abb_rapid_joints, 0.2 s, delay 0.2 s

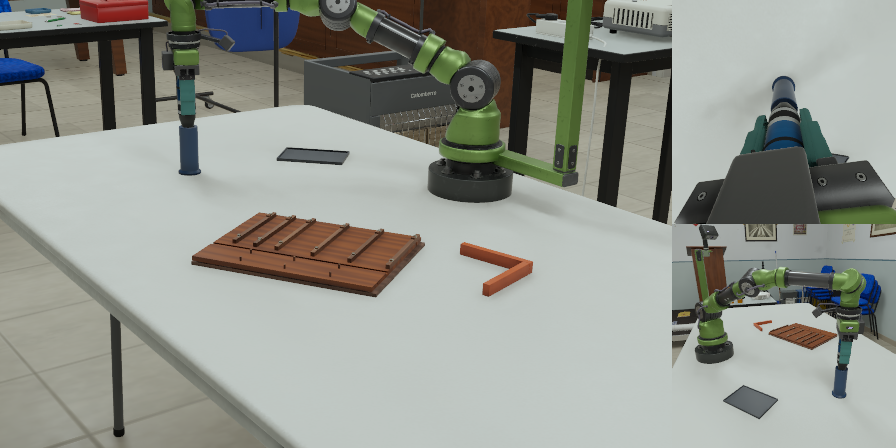R joints 54 60 31 37 -61 106 -48, 418 -413 142, -1 0 -100, -38 -92 0, 38. Camera 1341 1396 598, -55 -76 -33, -81 58 2
MoveAbsJ [54.1,60.2,30.9,36.5,-60.7,106.4,-47.7], vmax, fine, tool0;
g_MoveTo 37.9;

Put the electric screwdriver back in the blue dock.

MoveAbsJ [54.7,59.9,31.6,37.6,-60.3,105.0,-46.8], vmax, fine, tool0;
g_MoveTo 55.9;
